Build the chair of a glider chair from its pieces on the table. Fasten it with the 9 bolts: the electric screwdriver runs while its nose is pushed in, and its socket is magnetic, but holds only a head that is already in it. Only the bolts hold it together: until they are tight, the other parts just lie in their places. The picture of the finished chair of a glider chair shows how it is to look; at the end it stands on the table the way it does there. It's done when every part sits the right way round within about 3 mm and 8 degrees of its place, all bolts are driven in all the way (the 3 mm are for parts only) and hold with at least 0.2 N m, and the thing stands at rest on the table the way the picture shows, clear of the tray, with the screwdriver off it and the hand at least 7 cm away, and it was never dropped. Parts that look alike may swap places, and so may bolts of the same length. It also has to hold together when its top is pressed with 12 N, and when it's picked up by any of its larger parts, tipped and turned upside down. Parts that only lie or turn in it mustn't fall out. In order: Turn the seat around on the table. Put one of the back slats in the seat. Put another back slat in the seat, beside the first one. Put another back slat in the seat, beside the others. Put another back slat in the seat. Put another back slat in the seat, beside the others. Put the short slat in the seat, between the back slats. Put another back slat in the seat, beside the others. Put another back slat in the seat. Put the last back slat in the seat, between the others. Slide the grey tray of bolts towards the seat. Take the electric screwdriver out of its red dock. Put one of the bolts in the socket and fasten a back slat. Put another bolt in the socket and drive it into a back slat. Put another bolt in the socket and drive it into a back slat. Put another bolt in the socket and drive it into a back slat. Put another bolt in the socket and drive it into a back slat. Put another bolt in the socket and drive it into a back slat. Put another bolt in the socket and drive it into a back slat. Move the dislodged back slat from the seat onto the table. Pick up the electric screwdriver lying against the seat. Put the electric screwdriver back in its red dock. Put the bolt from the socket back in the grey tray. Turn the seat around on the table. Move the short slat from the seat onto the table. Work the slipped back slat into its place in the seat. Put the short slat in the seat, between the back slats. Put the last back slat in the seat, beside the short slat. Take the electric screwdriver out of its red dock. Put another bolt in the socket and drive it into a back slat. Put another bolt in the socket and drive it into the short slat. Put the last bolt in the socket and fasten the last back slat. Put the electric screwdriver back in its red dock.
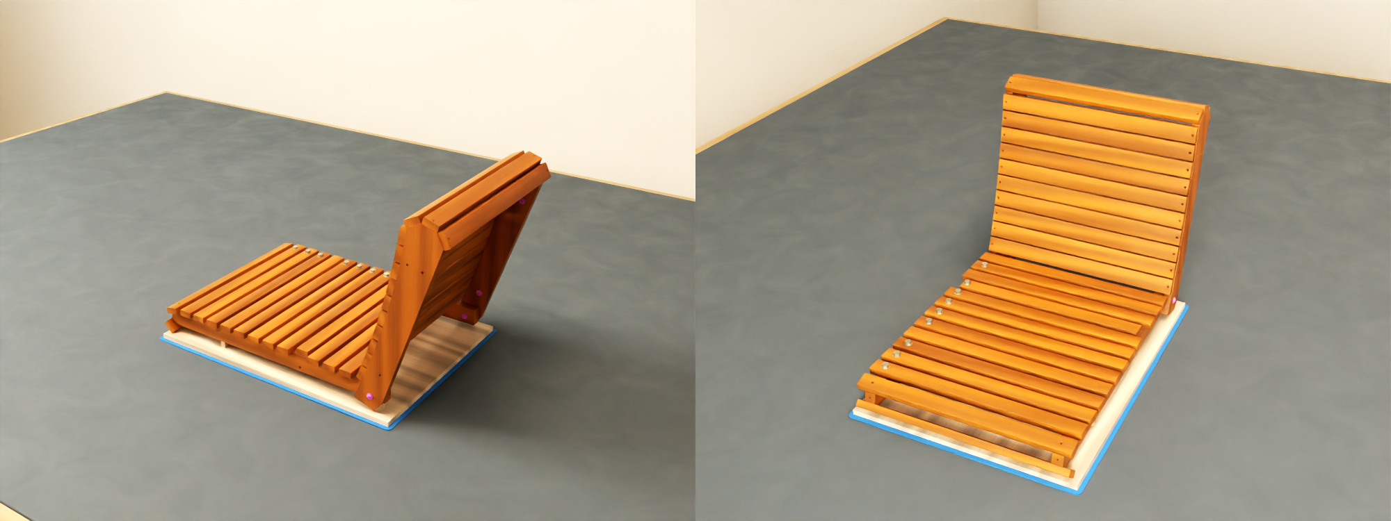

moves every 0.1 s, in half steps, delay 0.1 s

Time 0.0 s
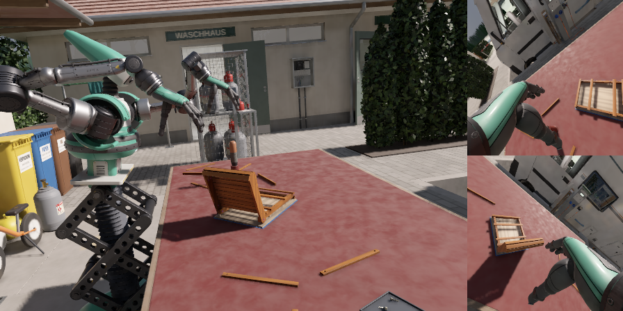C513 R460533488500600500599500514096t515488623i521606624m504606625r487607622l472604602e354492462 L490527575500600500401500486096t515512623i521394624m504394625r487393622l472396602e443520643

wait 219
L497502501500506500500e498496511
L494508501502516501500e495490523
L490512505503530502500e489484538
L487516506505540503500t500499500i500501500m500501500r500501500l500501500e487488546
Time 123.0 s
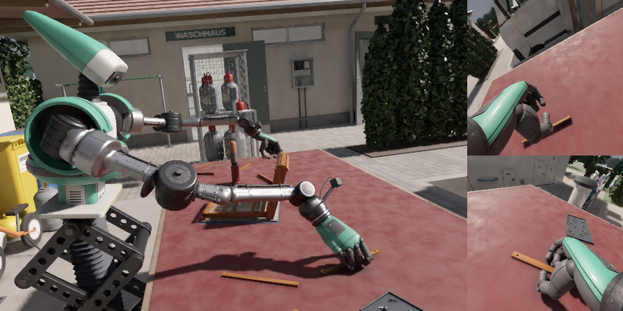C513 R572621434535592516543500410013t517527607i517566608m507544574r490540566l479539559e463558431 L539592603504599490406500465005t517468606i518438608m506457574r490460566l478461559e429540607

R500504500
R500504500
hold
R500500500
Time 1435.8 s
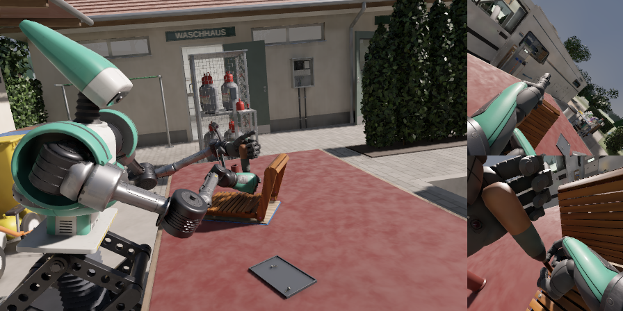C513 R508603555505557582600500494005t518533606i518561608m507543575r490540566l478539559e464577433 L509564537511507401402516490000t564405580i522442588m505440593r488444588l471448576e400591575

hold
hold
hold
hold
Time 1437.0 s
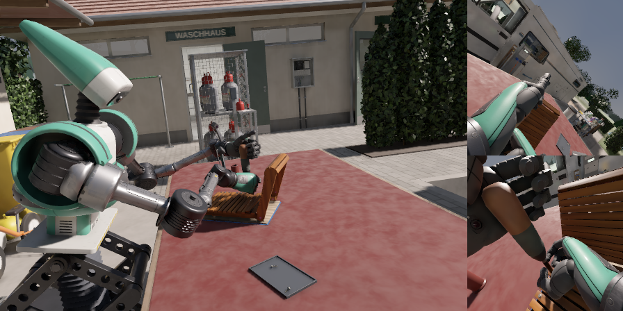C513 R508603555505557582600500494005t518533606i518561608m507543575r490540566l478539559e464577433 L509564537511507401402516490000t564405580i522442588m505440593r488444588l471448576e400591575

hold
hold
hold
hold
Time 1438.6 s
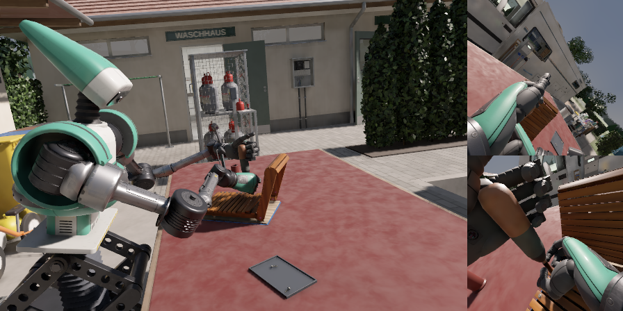C513 R508603555505557582600500494005t518533606i518561608m507543575r490540566l478539559e464577433 L507565538510499400401507490000t564405580i522437594m505436599r488440594l471445581e397591575

L491508503492500509500
L494506501494500506500
Ll499501499
hold
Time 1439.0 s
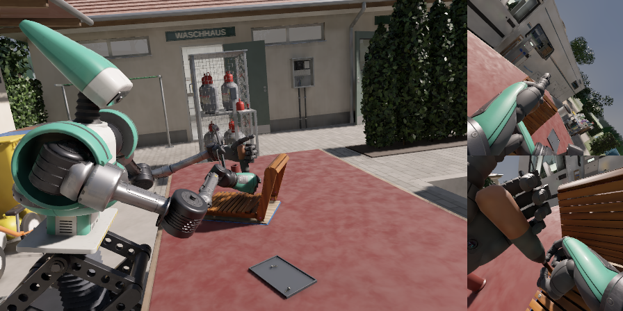C513 R508603555505557582600500494005t518533606i518561608m507543575r490540566l478539559e464577433 L506566539509495401400502491000t564405580i522437594m505436599r488440594l471445582e396591575

Lt500499500
hold
Ll499502498
hold
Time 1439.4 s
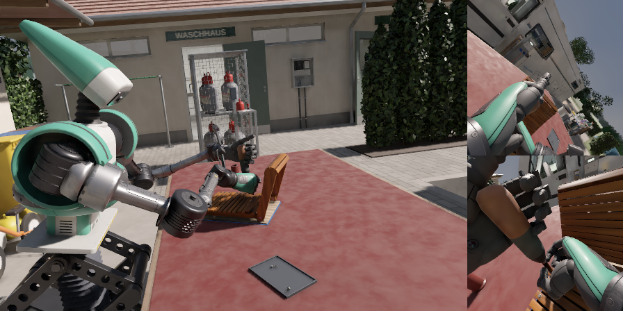C513 R508603555505557582600500494005t518533606i518561608m507543575r490540566l478539559e464577433 L506566539509495401400502491000t565404580i522437594m505436599r488440594l470445581e396591575

Lt499500500
hold
hold
hold
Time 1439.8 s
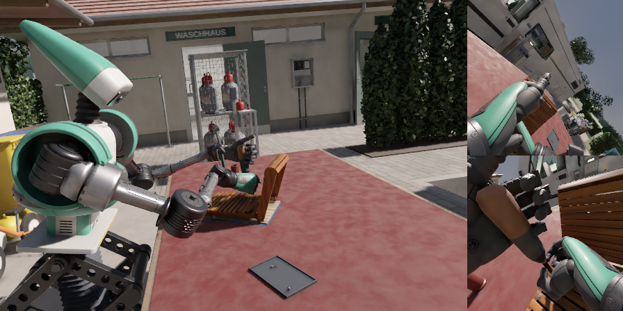C513 R508603555505557582600500494005t518533606i518561608m507543575r490540566l478539559e464577433 L506566539509495401400502491000t564404580i522437594m505436599r488440594l470446581e396591575

hold
Ll500501498
hold
hold
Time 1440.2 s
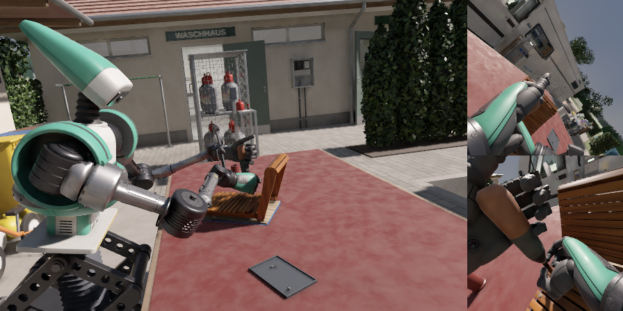C513 R508603555505557582600500494005t518533606i518561608m507543575r490540566l478539559e464577433 L506566539509495401400502491000t564404580i522437594m505436599r488440594l470446581e396591575

hold
Ll500501497
hold
hold
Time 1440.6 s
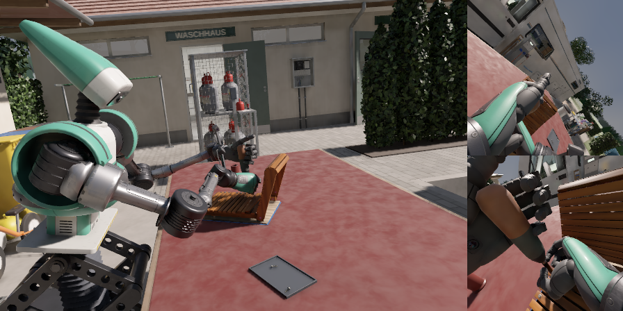C513 R508603555505557582600500494005t518533606i518561608m507543575r490540566l478539559e464577433 L506566539509495401400502491000t564404580i522437594m505436599r488440594l470446581e396591575

hold
hold
Ll500502498
hold
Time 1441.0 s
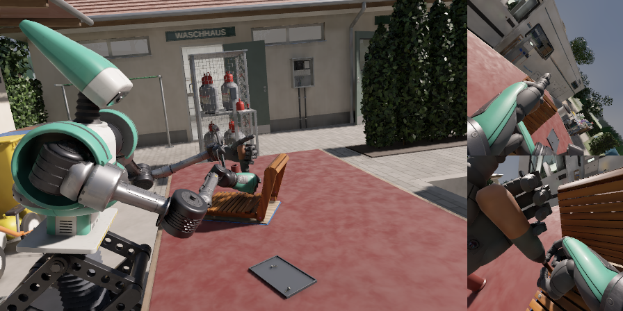C513 R508603555505557582600500494005t518533606i518561608m507543575r490540566l478539559e464577433 L506566539509495401400502491000t564405580i522437594m505436599r488440594l470446580e396591575

hold
Ll500501498
hold
L496500499
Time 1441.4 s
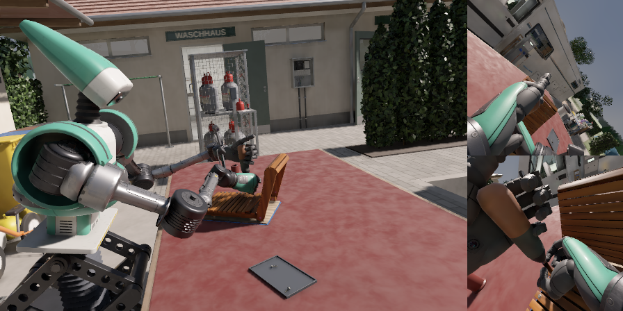C513 R508603555505557582600500494005t518533606i518561608m507543575r490540566l478539559e464577433 L506566539509495401400502491000t565405580i522437594m505436599r488440594l470446580e396591575

hold
hold
hold
hold
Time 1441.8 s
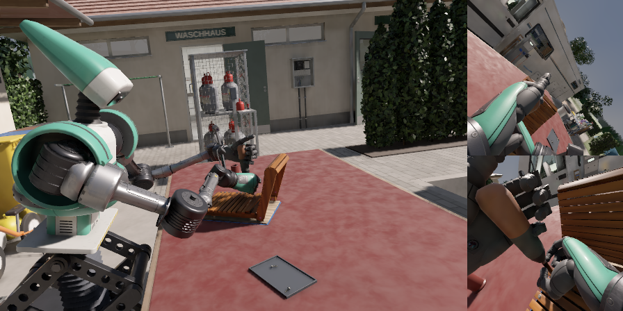C513 R509603555505557582600500494005t518533606i518561608m507543575r490540566l478539559e464577433 L506566539509495401400502491000t565405580i522437594m505436599r488440594l470446580e396591575

Ll500501499
hold
hold
Ll500500499
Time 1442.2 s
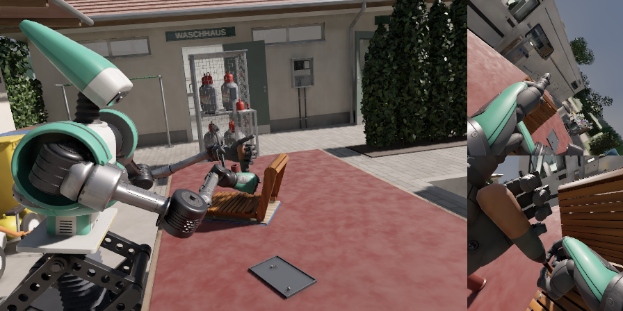C513 R508603555505557582600500494005t518533606i518561608m507543575r490540566l478539559e464577433 L505566539509495401400502491000t564405580i522437594m505436599r488440594l469446580e395591575

hold
hold
hold
hold
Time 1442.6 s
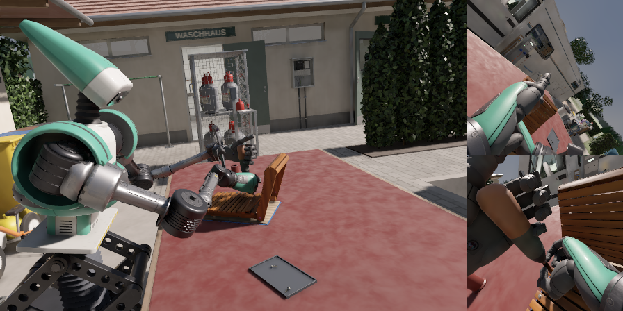C513 R508603555505557582600500494005t518533606i518561608m507543575r490540566l478539559e464577433 L506566539509495401400502491000t564405580i522437594m505436599r488440594l469445581e395591575

Ll500501499
hold
hold
hold
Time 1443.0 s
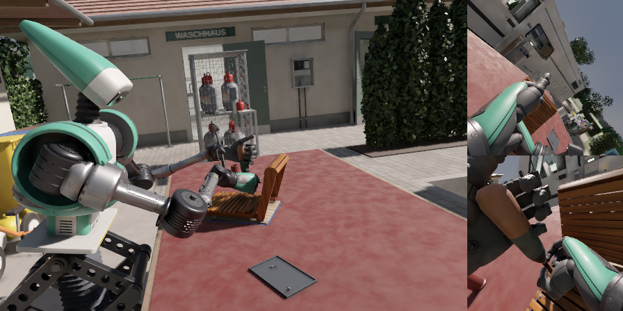C513 R508603555505557582600500494005t518533606i518561608m507543575r490540566l478539559e464577433 L506566539509495401400502491000t564405580i522437594m505436599r488440594l469446581e395591575

Lt499499501
hold
hold
Lt499499500
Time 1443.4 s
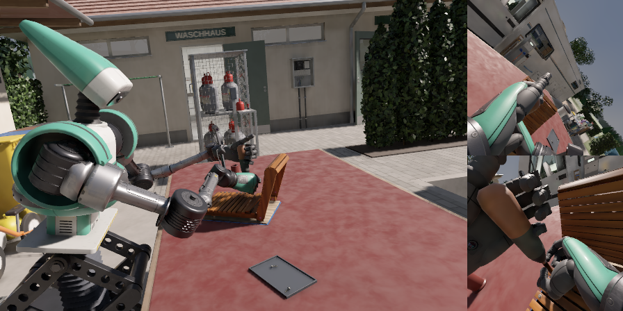C513 R508603555505557582600500494005t518533606i518561608m507543575r490540566l478539559e464577433 L505566539509495401400502491000t566405581i522437594m505436599r488440594l469446581e395591575

hold
hold
Lt497498499
Lt498499499
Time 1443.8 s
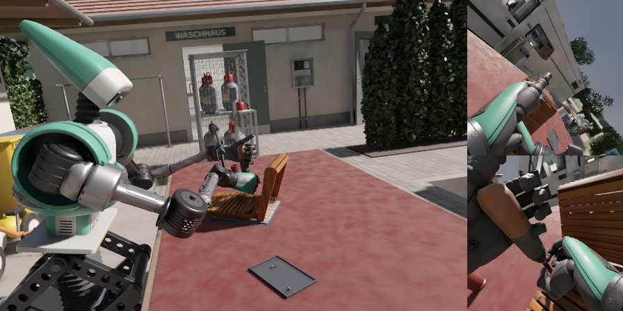C513 R508603555505557582600500494005t518533606i518561608m507543575r490540566l478539559e464577433 L505566539509495401400502491000t566405580i522437594m505436599r488440594l469446581e395591575

Ll501502499
Lt499500500
Lt499500500
hold
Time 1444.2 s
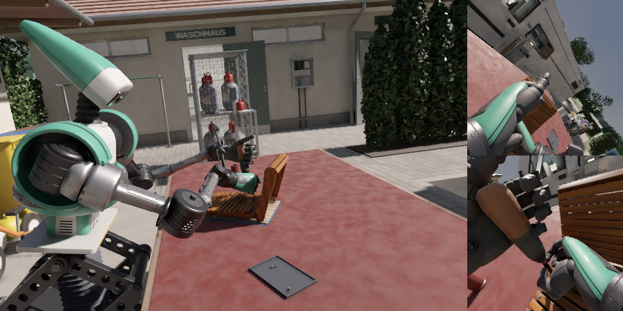C513 R508603555505557582600500494005t518533606i518561608m507543575r490540566l478539559e464577433 L506566539509495401400502491000t564404580i522437594m505436599r488440594l470446581e395591575

Ll500501498
hold
hold
L498500499l500500499
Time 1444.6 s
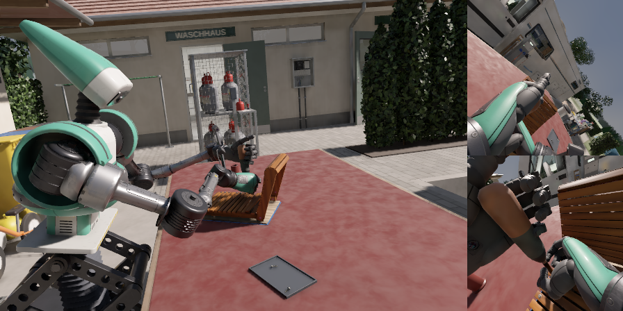C513 R508603555505557582600500494005t518533606i518561608m507543575r490540566l478539559e464577433 L506566539509495401400502491000t564404579i522437594m505436599r488440594l470447580e396591575

Lt501500500
hold
Ll500500499
hold
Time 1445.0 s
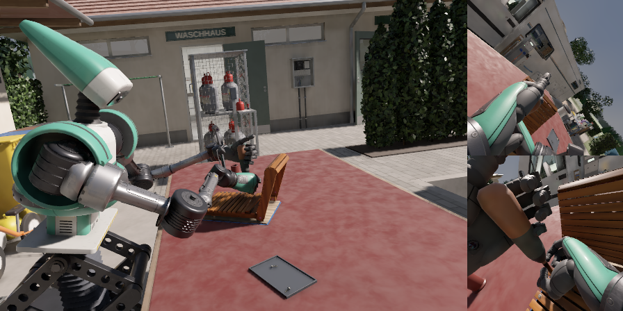C513 R508603555505557582600500494005t518533606i518561608m507543575r490540566l478539559e464577433 L506566539509495401400502491000t565404580i522437594m505436599r488440594l469446580e395591575

hold
hold
Li500507491m500507490r500506490l501500500
Li500507490m500508489r500507489
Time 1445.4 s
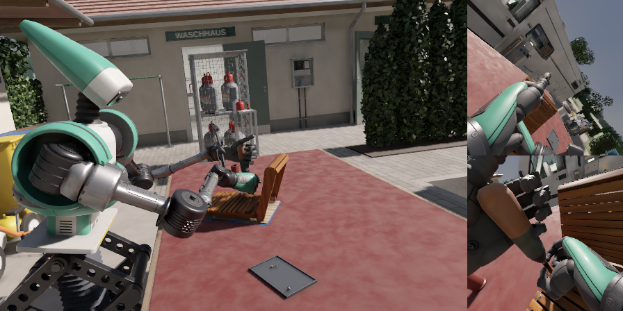C513 R508603555505557582600500494005t518533606i518561608m507543575r490540566l478539559e464577433 L506566539509495401400502491000t565404579i522439592m505437596r488442592l470445580e395591575

Li500506490m500507489r500506489
Li500506490m500507488r500506489
Li500500501m500507488r500500501
Li500500499m500505490r500500499l500501499
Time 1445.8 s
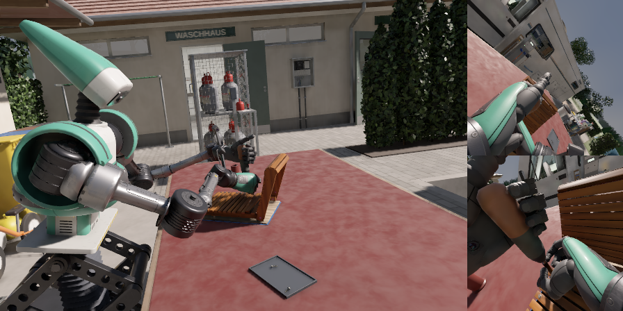C513 R508603555505557582600500494005t518533606i518561608m507543575r490540566l478539559e464577433 L506566539509495401400501491000t565405579i522446581m505446583r488449580l470445581e395591575

Li500500499m500500499r500500499
Lt497499500i500501499m500500499r500501499
Lt495498500i500501498m500501498r500501498
Lt495498500i500501497m500501498r500501498l500502498
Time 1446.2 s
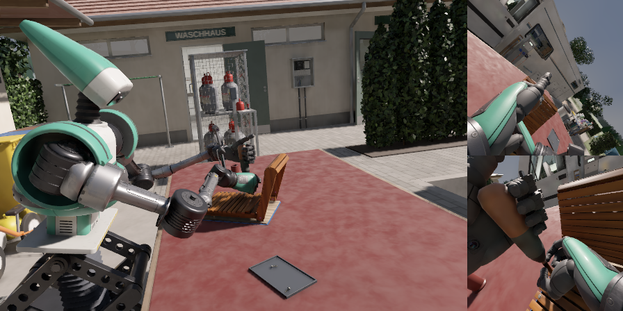C513 R508603555505557582600500494005t518533606i518561608m507543575r490540566l478539559e464577433 L506566539509495401400502491000t565405579i522446582m505448581r488449582l470445581e396591575

Lt495498500i500501497m500501497l500502498
Lt495498500m500501497r500501497
Lt495498499i500501497m500501497
Lt494497499r500502496l500502497
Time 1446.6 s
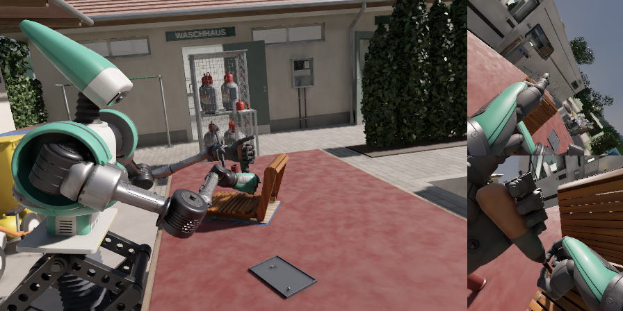C513 R508603555505557582600500494005t518533606i518561608m507543575r490540566l478539559e464577433 L506566539509496401400503491000t561403579i522446581m505448581r488449581l470446580e396591575

Li500501497
hold
Lt497498500i500501497m500501497r500501497
Lt497499500
